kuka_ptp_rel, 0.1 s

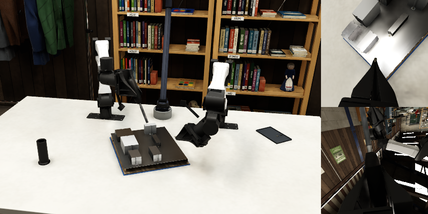R joints 21 -23 140 -33 50 2, 365 -64 265, 48 87 8, -88 48 -4, 32. L joints 6 34 75 68 51 59, 447 120 120, -3 -63 -77, -79 49 -37, 1. Camera 1689 209 791, -91 -12 -40, -14 99 2

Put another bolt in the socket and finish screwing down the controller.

R: GRIP(22.4)
L: PTP_REL {A1 2.49, A2 0.97, A3 -1.21, A4 0.36, A5 -1.34, A6 1.46}
L: GRIP(0.0)
